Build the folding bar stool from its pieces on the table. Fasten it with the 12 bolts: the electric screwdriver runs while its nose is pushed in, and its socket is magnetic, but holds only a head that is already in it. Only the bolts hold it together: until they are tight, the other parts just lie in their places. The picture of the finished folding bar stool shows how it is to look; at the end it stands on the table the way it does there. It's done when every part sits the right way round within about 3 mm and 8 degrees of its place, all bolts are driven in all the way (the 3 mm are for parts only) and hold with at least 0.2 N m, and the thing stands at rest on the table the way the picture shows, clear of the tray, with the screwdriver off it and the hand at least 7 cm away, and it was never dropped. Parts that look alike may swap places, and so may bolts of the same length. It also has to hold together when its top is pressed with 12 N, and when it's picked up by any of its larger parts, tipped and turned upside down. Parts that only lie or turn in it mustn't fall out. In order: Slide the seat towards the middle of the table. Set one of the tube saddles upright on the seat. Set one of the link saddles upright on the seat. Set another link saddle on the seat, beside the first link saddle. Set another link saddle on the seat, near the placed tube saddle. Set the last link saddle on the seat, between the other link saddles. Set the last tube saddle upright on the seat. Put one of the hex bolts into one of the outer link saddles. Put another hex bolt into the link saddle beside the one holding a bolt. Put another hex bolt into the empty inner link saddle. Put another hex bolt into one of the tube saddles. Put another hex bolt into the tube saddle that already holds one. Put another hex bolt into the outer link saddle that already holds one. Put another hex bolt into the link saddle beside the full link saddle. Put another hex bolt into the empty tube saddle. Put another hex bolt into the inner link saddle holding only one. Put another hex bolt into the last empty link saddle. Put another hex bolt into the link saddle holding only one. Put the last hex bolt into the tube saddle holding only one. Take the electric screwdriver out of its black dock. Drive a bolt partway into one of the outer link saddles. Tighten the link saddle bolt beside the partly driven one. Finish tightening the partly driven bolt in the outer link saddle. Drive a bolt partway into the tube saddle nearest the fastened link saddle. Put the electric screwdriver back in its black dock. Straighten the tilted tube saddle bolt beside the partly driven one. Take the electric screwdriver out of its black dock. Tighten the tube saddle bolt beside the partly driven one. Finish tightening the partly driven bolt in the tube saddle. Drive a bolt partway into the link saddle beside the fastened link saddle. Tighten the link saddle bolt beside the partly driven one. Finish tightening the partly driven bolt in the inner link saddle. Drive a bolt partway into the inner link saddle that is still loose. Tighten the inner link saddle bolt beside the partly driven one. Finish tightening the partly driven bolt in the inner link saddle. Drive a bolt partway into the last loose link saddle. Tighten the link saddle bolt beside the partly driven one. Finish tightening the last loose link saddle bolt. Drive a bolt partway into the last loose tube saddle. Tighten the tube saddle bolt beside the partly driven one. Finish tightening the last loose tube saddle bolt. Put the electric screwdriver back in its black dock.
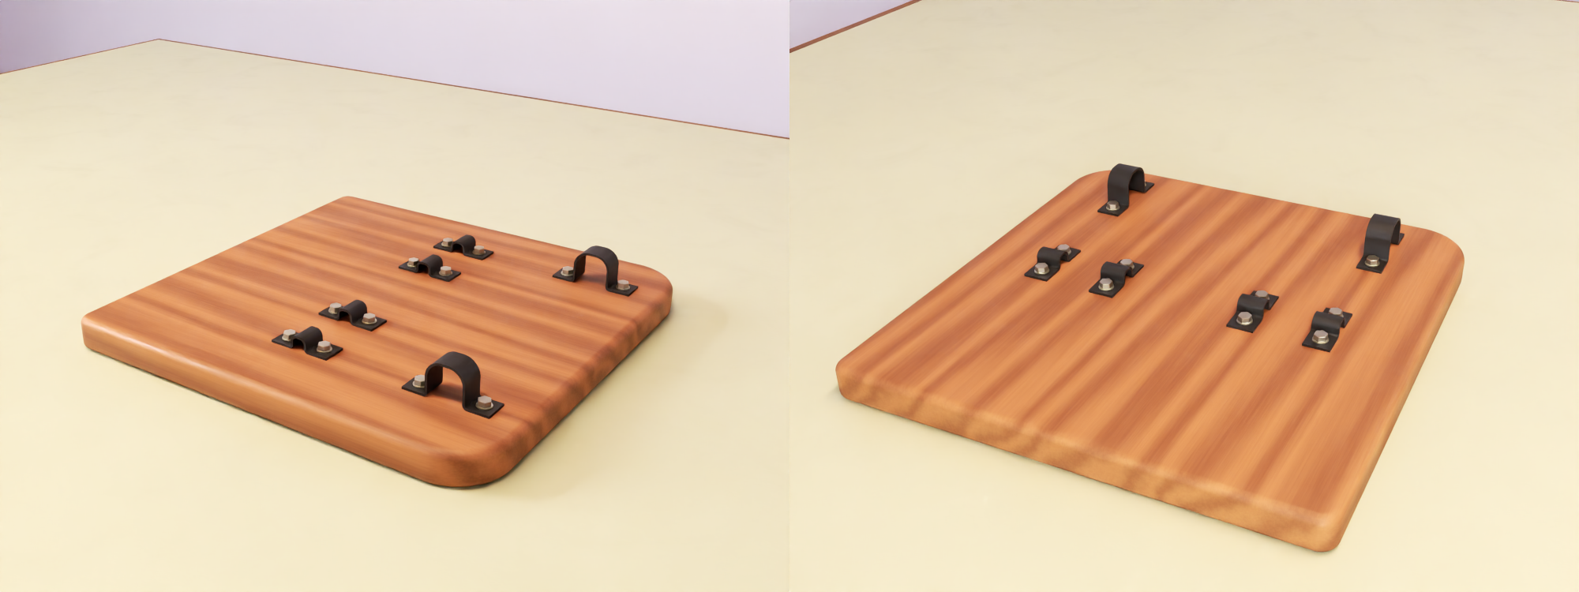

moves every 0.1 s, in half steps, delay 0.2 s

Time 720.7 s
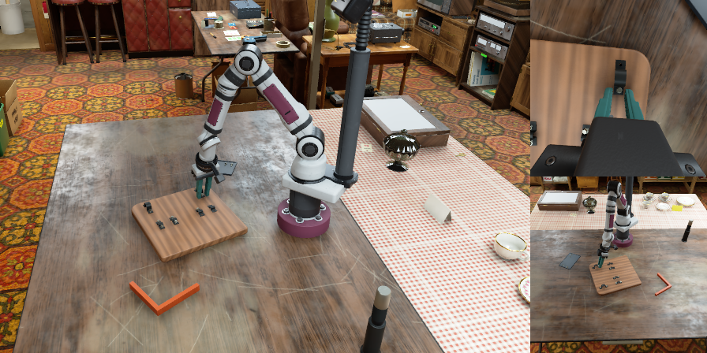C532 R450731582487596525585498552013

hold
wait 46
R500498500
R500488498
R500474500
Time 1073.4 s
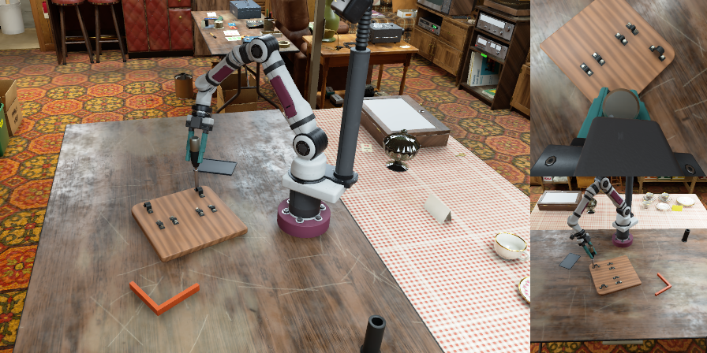C532 R444701588486587453404500529032

hold
hold
R500500500
R500494500
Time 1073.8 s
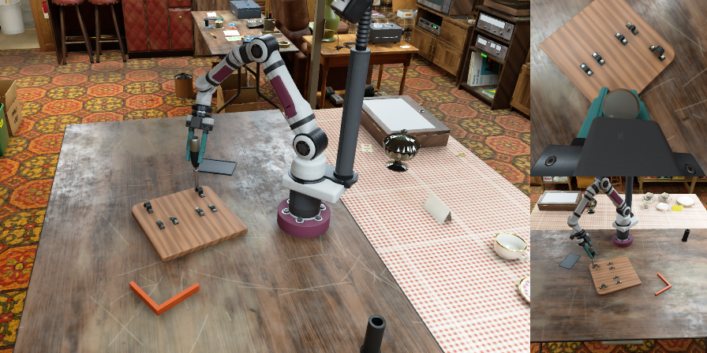C532 R444701588486587453404500529032

R500490500
hold
R500496500
hold
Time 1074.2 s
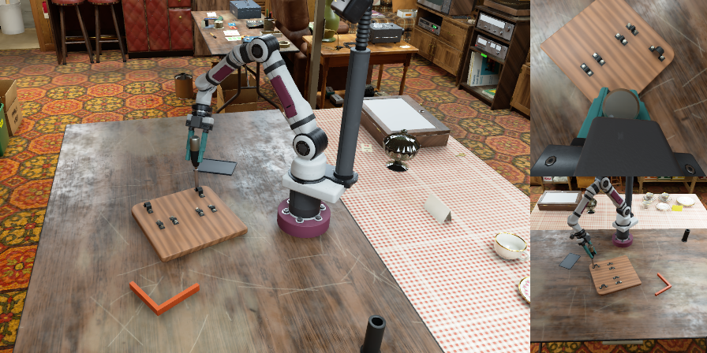C532 R444700588486587453404500529032

hold
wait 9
R500494500
R502486500
R502480502
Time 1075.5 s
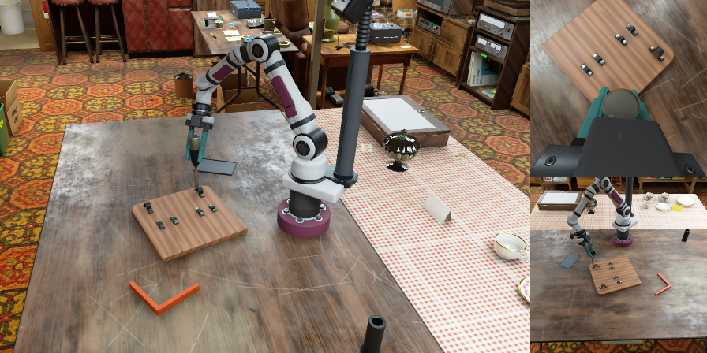C532 R444700588486587453404500529032

R500476502
R498478500
hold
hold
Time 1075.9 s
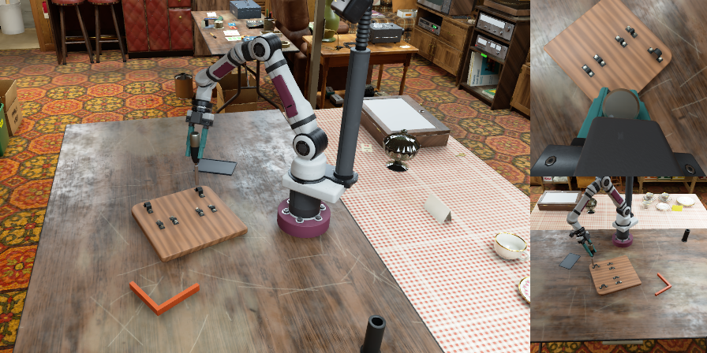C532 R444696588486587453404500529032

hold
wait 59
R500504502
R497512503
R497516503
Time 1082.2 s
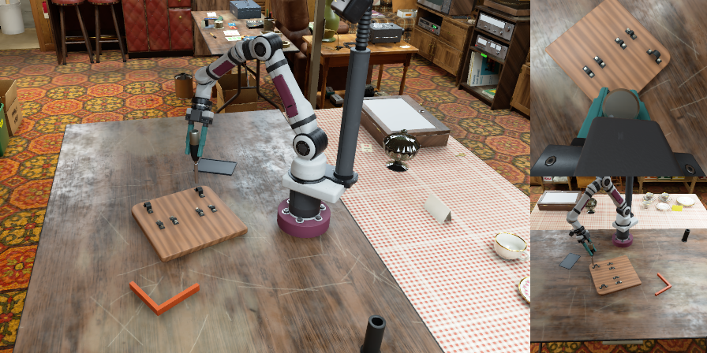C532 R444695588486587453404500529032

R499516504
R500514502
R500512500
R500506500
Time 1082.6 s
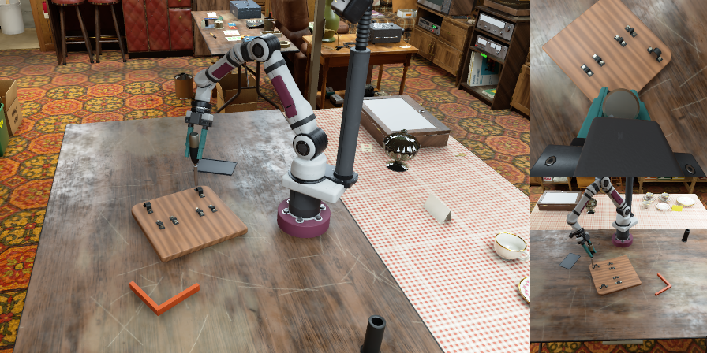C532 R444698589486587453404500528032

hold
hold
hold
hold
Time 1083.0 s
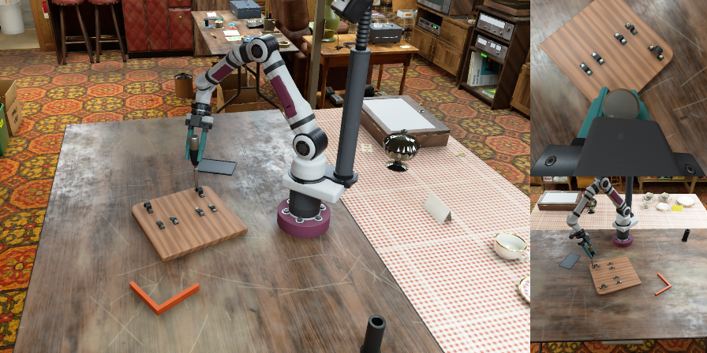C532 R444700589486587453404500529032

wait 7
R503500497
R503500495
hold
hold
hold
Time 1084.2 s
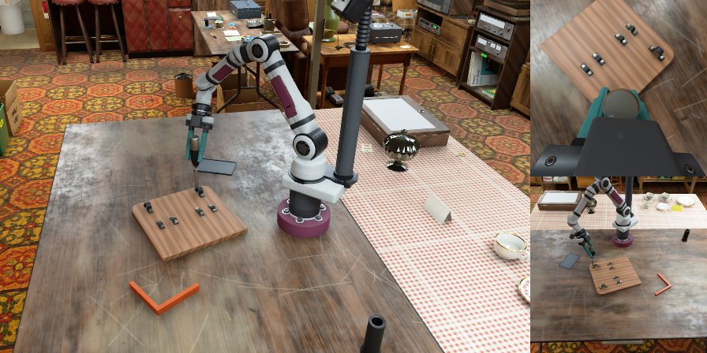C532 R444700588486587453404500529032

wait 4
R500504500
R500508500
hold
hold
hold
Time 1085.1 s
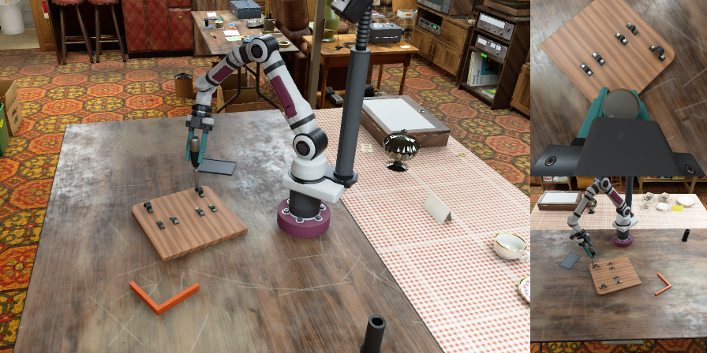C532 R444701588486587453404500529032

hold
hold
hold
hold
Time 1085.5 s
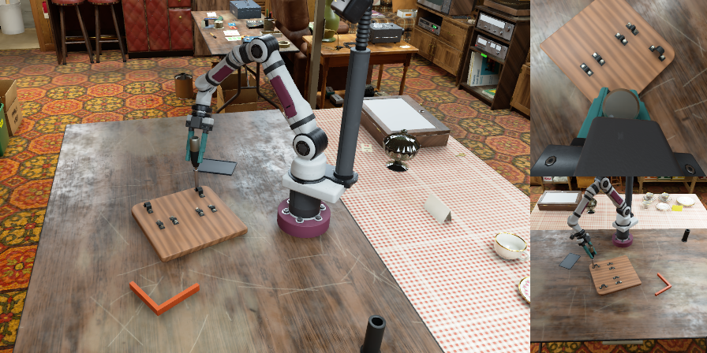C532 R444701588486587453404500529032

hold
hold
hold
hold
hold
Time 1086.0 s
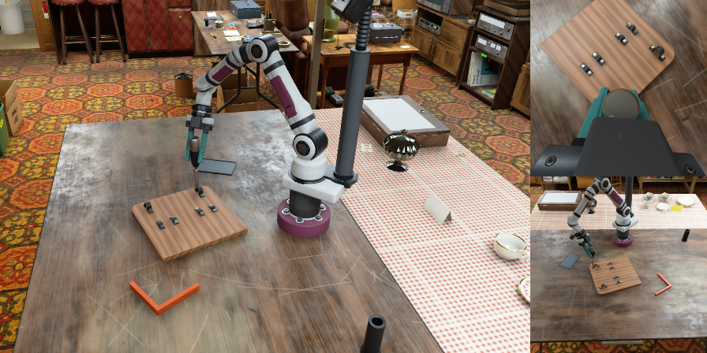C532 R444701588486587453404500529032

R500498500
R500492500
R500490500
R500494500
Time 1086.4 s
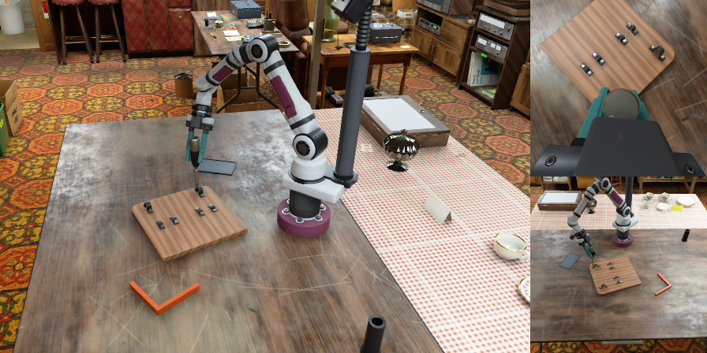C532 R444701588486587453404500529032

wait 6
R500500500
R500504500
R500508500
R500508500
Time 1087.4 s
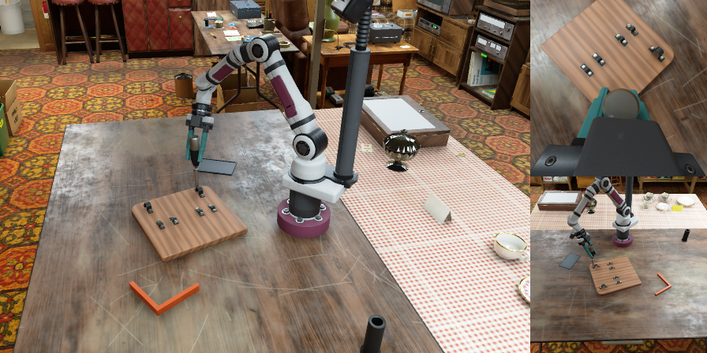C532 R444700588486587453404500529032

R500508498
hold
hold
hold
